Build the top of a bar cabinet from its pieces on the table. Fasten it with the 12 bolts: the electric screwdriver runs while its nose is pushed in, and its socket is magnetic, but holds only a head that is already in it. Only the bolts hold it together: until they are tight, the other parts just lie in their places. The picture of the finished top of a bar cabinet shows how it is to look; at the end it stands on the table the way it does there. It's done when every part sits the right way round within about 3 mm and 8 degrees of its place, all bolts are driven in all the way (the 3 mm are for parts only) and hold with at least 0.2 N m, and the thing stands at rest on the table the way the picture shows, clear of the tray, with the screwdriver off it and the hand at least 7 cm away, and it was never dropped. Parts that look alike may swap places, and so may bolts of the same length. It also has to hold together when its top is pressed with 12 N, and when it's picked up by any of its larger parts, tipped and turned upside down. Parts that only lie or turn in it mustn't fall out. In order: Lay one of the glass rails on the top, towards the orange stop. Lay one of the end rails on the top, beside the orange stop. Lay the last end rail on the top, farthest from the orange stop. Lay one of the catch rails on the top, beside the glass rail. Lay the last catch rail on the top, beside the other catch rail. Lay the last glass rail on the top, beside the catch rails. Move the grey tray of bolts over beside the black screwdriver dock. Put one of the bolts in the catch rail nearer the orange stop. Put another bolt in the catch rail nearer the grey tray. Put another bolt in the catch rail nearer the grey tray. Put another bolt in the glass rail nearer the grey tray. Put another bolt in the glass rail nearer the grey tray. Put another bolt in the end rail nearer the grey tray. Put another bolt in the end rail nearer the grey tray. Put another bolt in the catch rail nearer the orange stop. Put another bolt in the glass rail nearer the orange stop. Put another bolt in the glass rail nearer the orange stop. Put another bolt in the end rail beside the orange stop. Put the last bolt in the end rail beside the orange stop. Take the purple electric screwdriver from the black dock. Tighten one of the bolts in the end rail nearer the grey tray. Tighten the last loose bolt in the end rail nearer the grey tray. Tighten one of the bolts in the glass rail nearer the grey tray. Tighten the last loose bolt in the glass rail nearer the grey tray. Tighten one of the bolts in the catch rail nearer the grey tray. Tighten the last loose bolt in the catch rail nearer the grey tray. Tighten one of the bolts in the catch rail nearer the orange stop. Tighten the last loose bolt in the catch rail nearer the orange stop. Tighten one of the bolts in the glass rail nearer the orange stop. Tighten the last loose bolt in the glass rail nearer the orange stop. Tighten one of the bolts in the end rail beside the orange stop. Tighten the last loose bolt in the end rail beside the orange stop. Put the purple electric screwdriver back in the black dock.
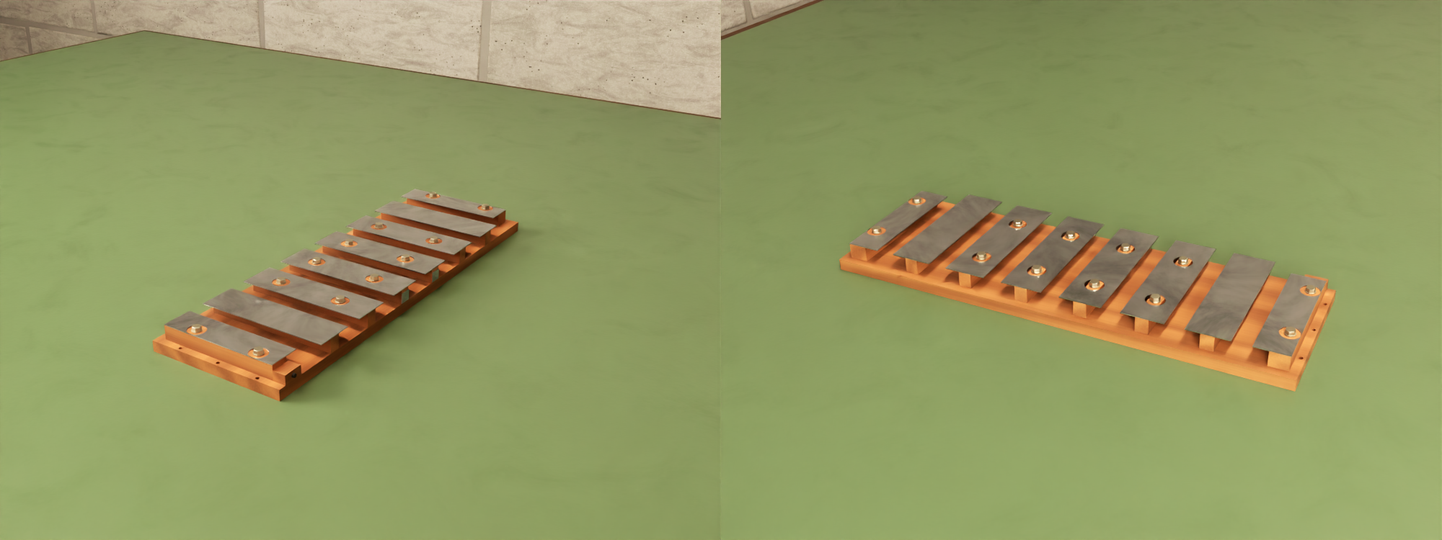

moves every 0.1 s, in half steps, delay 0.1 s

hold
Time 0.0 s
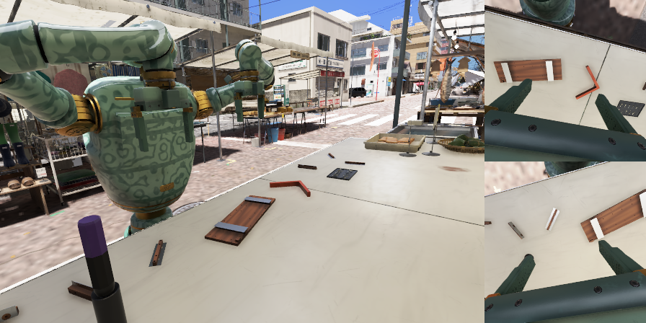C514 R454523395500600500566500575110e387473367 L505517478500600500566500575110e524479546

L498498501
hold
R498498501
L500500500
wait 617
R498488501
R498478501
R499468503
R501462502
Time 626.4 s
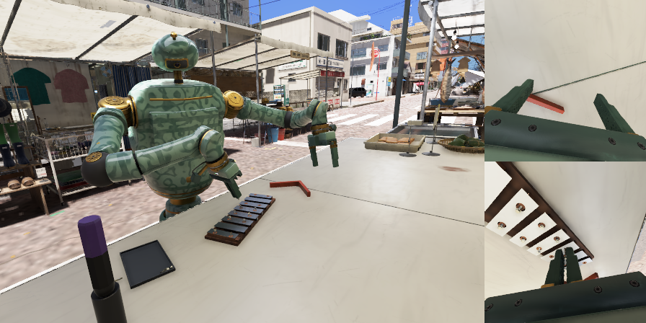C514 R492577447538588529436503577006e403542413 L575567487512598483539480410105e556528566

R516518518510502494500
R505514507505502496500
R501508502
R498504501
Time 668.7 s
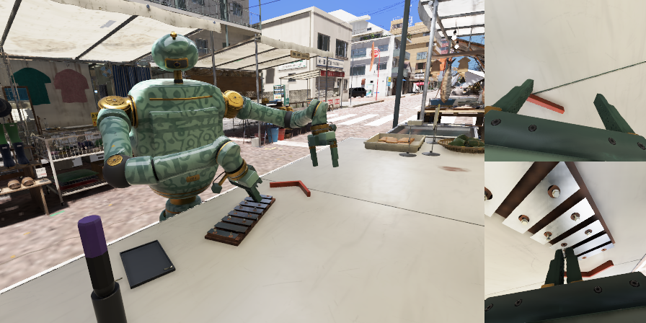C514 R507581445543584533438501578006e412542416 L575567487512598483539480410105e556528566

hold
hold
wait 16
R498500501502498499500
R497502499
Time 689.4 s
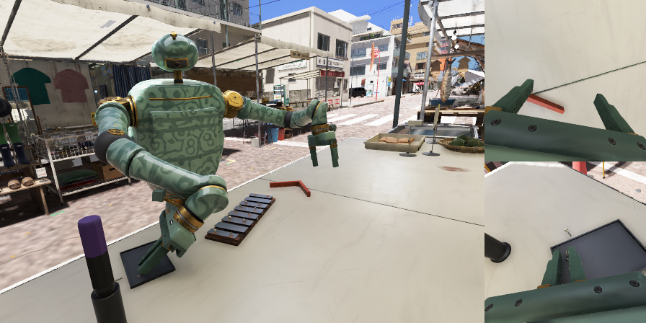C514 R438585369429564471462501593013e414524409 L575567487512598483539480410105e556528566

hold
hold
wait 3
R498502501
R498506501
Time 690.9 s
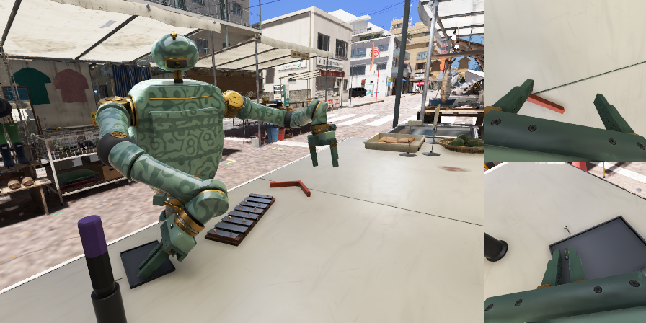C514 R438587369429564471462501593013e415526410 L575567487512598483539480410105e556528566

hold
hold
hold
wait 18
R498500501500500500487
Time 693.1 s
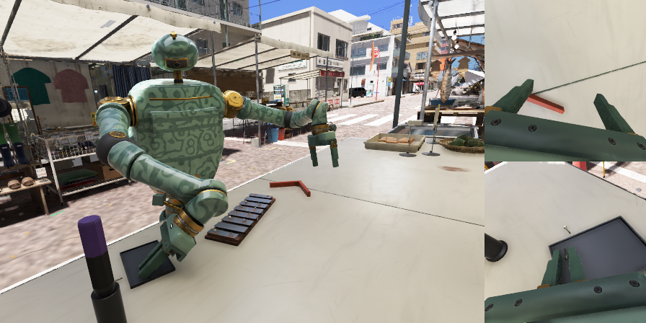C514 R438587369429564471462501593013e414526410 L575567487512598483539480410105e556528566

hold
hold
hold
R500498500
R500494500
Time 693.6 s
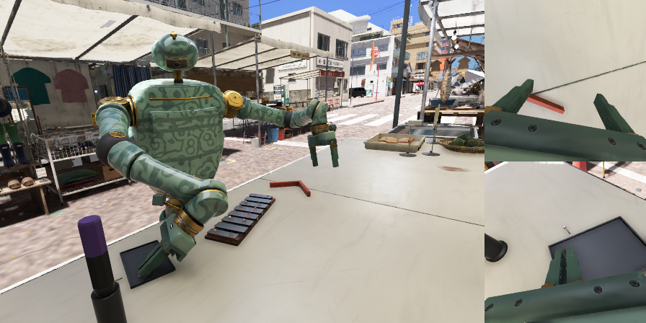C514 R438587369429564471462501593006e414526410 L575567487512598483539480410105e556528566

R501486502
R506476509504500499500
R513468516507498497500
R525468531512498493500
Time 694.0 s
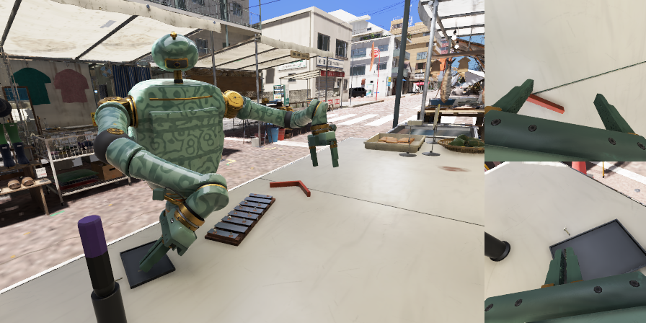C514 R439583371430566472462499592006e413522409 L575567487512598483539480410105e556528566

R539470545519498488500
R551476557524496484500e513462499
R559482569529494480500
R564484576530494478500
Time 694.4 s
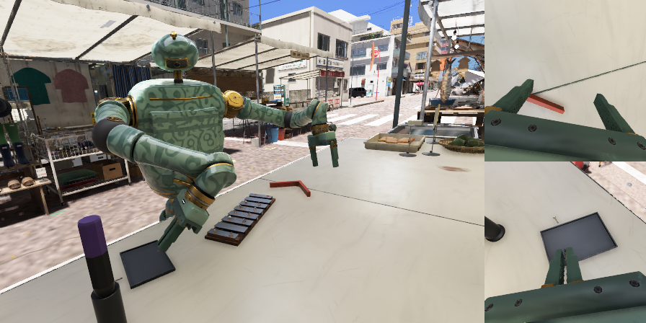C514 R450578383440578482458488590006e416515408 L575567487512598483539480410105e556528566

R563486578529492476500
R563490578529492476500
R566492579531492475500
R566494581528490474500
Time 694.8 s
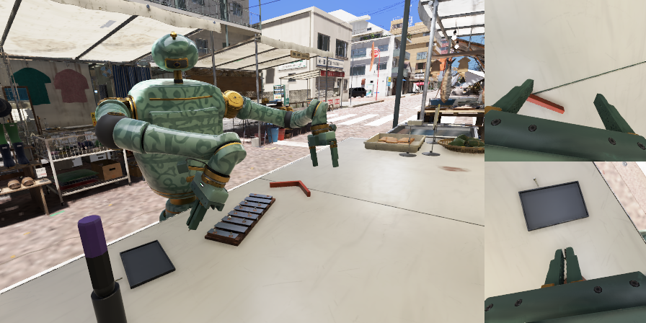C514 R462575398453588495450479584006e417513409 L575567487512598483539480410105e556528566

R565494584528490472500
R563496585527490470500
R565496584525490471500
R565498582525490471500e512540515
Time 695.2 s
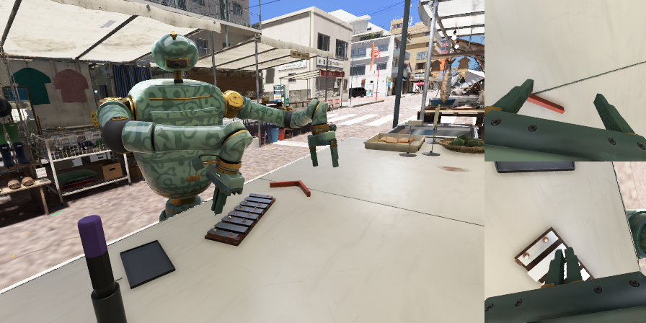C514 R477574416473596510439474575006e420516410 L575567487512598483539480410105e556528566

R566500581524488469500
R565502578522488468500
R566502579519490467500
R566502579519490467500
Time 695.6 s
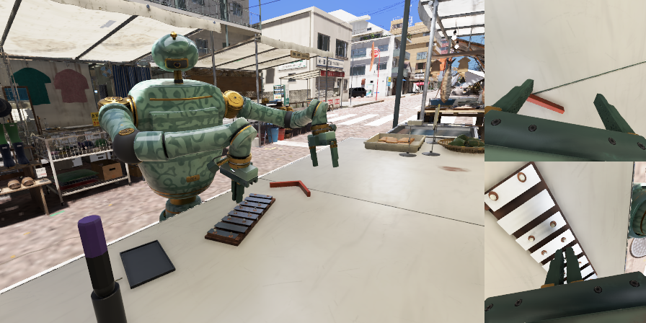C514 R493575436496596527426479563006e424527415 L575567487512598483539480410105e556528566

R566504579518490465500
R566508579518490463500
R563510578517490466500
R556512571514492469500
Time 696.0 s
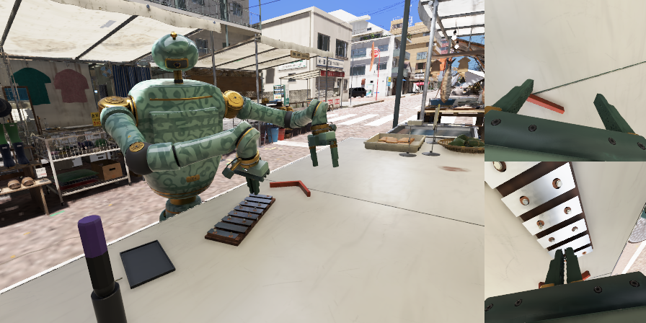C514 R508576453517590540417491554006e428537423 L575567487512598483539480410105e556528566

R546516557509494473500
R533516541507496480500
R520516522504498488500
R510514513502500495500
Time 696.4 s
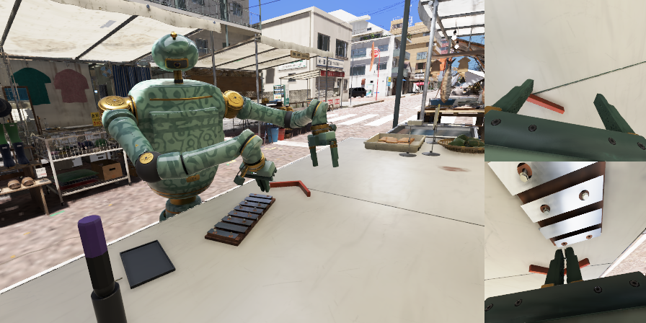C514 R515579462527585546414500551006e429543428 L575567487512598483539480410105e556528566

R502510506
hold
hold
hold
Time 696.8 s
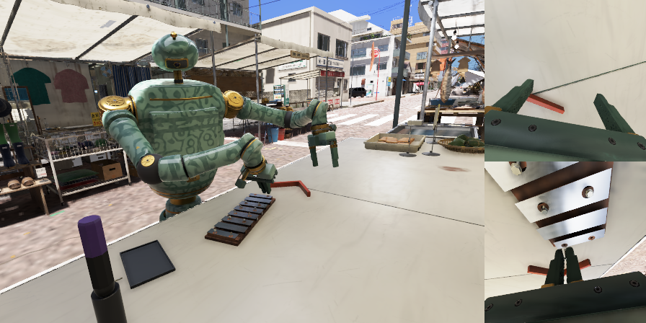C514 R516581463528584546414501551006e429545430 L575567487512598483539480410105e556528566

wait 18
R499502503
R499504503
R498506501499500498500
R500506500
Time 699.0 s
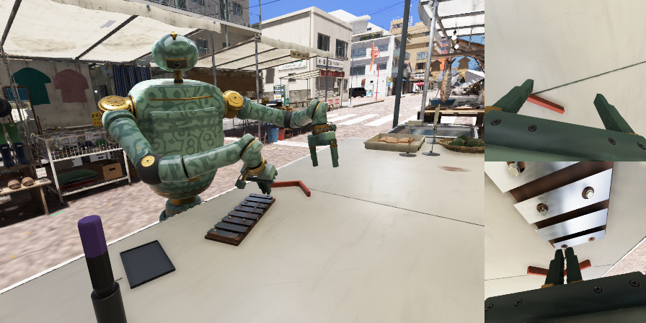C514 R516582463529584546414501551006e429545430 L575567487512598483539480410105e556528566

R500506500
R499506503
R498506501
R498506501
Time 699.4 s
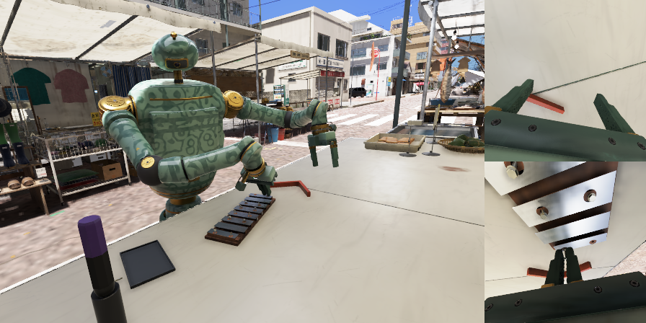C514 R516583463529584546414502551006e429546430 L575567487512598483539480410105e556528566

R498508501
R500500500
hold
hold
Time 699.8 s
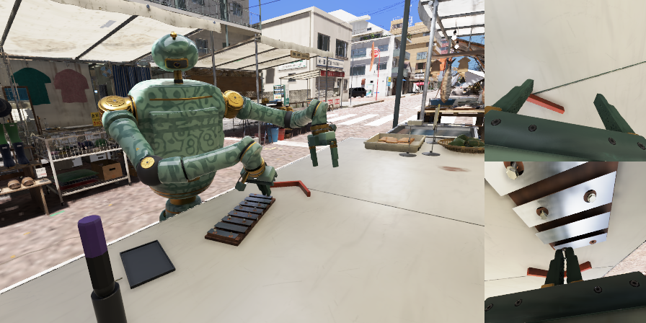C514 R516583463529584546414502551006e429546430 L575567487512598483539480410105e556529566

R498500501
hold
hold
hold
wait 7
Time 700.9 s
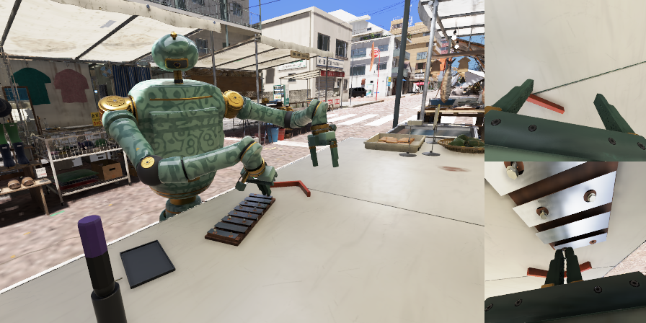C514 R516583463529584546414502551006e429546430 L575567487512598483539480410105e556528566

hold
hold
hold
hold
hold
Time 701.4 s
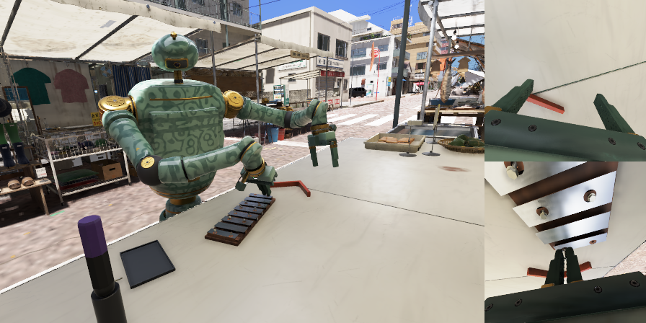C514 R516583463529584546414502551006e429546430 L575567487512598483539480410105e556528566

hold
hold
R498498501
R497496499
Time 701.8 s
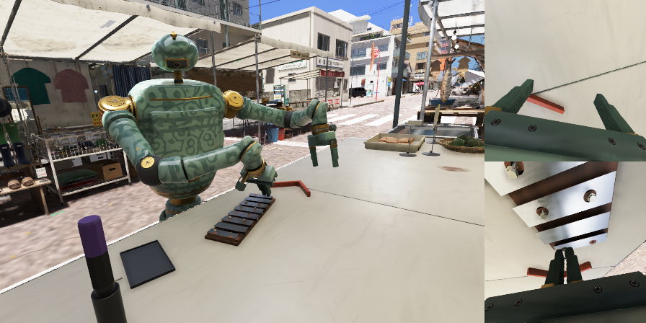C514 R516583463529584546414502551006e429546430 L575567487512598483539480410105e556528566

hold
R498500501
R498504501
R500506500
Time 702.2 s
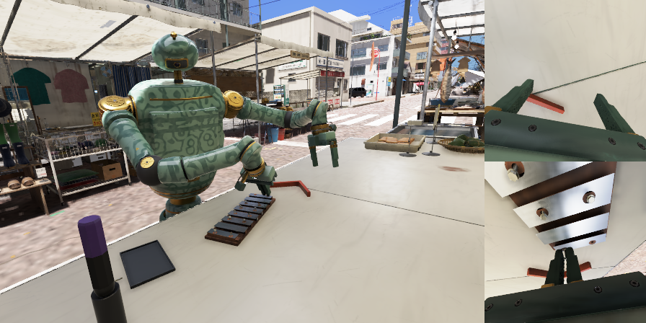C514 R515583463529584546414502551006e428546430 L575567487512598483539480410105e556528566

hold
hold
R499500503500502500500
hold
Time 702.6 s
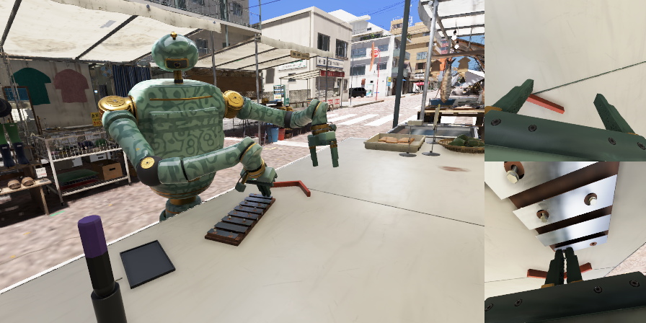C514 R516584463529584546414502552006e428547430 L575567487512598483539480410105e556528566

hold
hold
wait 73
R500498500500500500514
R500498500500500500507
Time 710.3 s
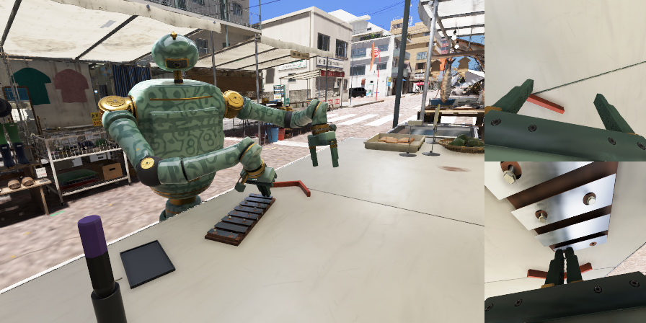C514 R515584463529584546415501552008e428547430 L575567487512598483539480410105e556528566

hold
hold
R498498501
R498492501
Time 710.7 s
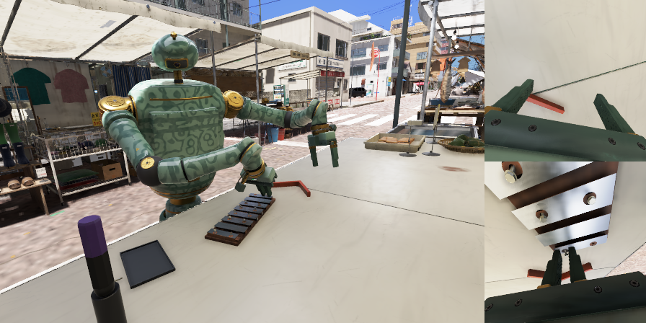C514 R515584463529584546415501552013e428547430 L575567487512598483539480410105e556528566

R500484500
R500478500
R499476503
R498480501
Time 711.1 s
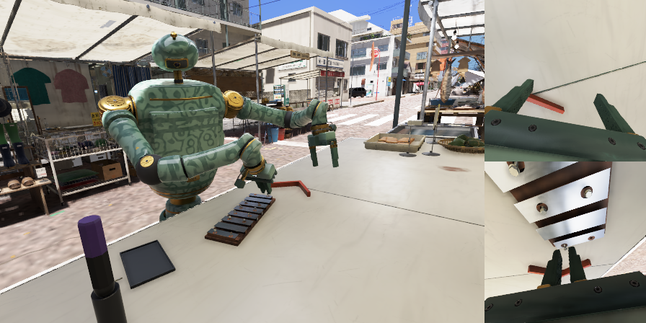C514 R515580463529584546415501552013e429545429 L575567487512598483539480410105e556528566

R500484500
R500490500
hold
hold
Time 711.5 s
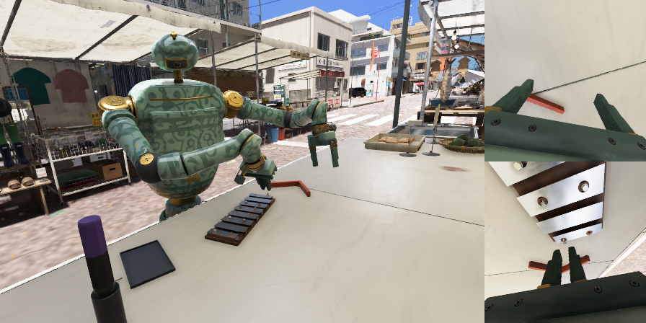C514 R516578463529584546415501552013e429544428 L575567487512598483539480410105e556528566

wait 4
B497494508
B492482521
B488470535
B485461547
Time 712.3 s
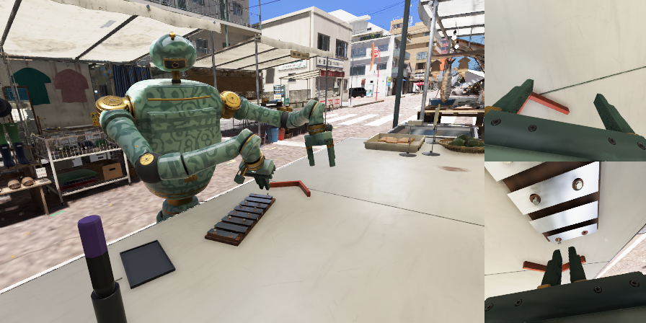C514 R512578467526584547412501547013e428544428 L570567495512598484545480413105e546528573

B483457552
B482456553
B483460549
B487468538
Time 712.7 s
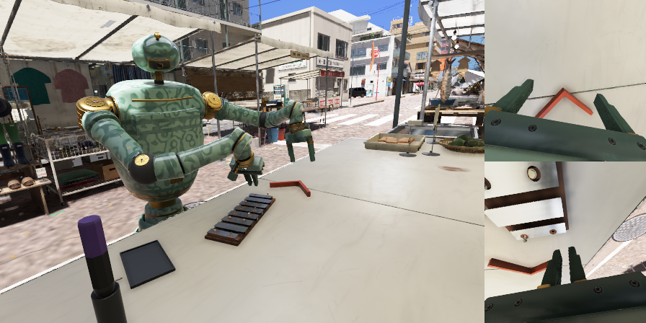C514 R501578478519584551405502532013e425544425 L554567514515598486558479421105e518528587

B492480523
B497492509
hold
hold
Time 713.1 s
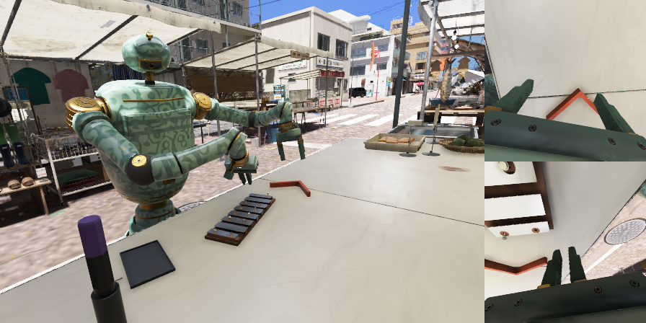C514 R498578480517584552404501528013e424544424 L550567519516598486561480423105e511528590

hold
hold
hold
hold
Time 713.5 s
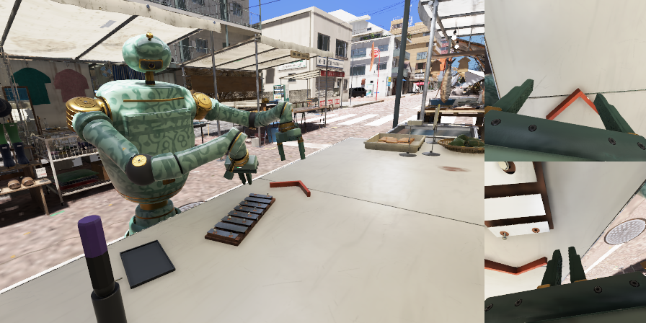C514 R498578480517584552404501528013e424544424 L550567519516598486561480423105e511528590

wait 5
R497498499
R493498494501506502500
R490498485502512506500
R480498471506522510500
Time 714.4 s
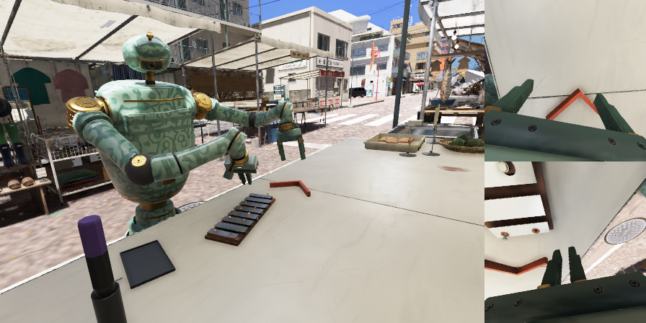C514 R498578480517584552405501530013e423544424 L550567519516598486561480423105e511528590

R473496459508530516500
R467496449510538520500
R463494444511544522500
R461494440513546523500
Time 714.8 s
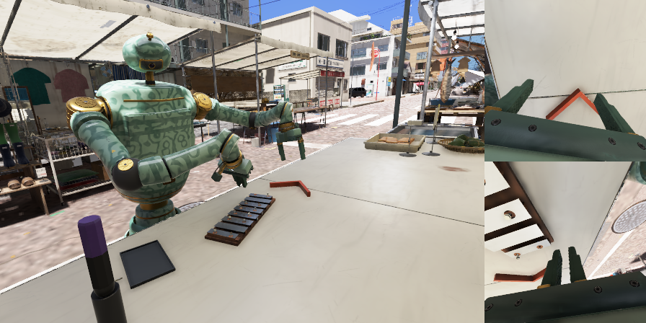C514 R491577469520583552417486554013e413545413 L550567519516598486561480423105e511528590

R461494440514544525500
R461496440514544525500
R462496442515544522500
R458498443516544524500
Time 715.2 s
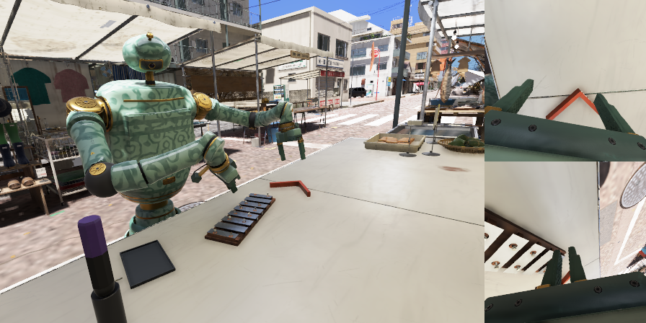C514 R483576456525581553445467576013e401544403 L550567519516598486561480423105e511528590

R458498443516544524500
R461498444516544524500
R463500444518544523500
R463502439518544523500
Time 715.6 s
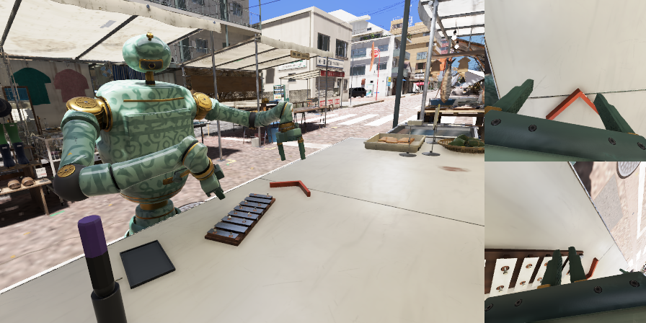C514 R474575443529579554481450584013e387542396 L550567519516598486561480423105e511528590

R462500437518542523500
R461500440518542523500
R461502440518542525500
R462500442520542524500
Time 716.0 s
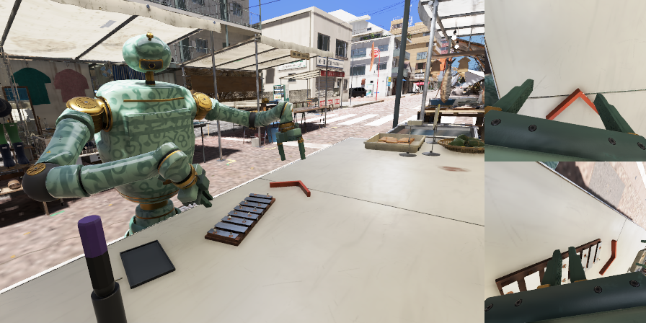C514 R466576430533577554519438576013e374538391 L550567519516598486561480423105e511528590

R464498441520542522500
R462500442520540524500
R462500442522540524500
R462502442522542524500
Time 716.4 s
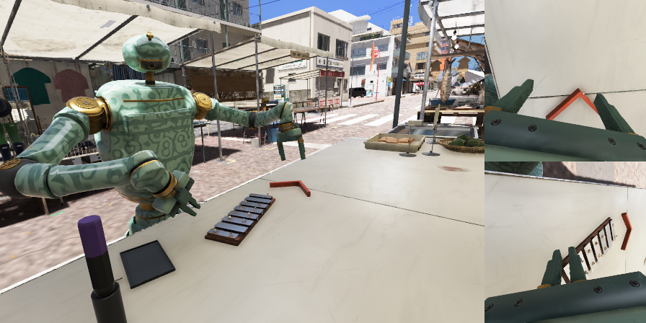C514 R459576418536575555549434557013e366535389 L550567519516598486561480423105e511528590

R462504442520542524500
R461506440522540524500
R459506441524540523500
R459506441525540525500
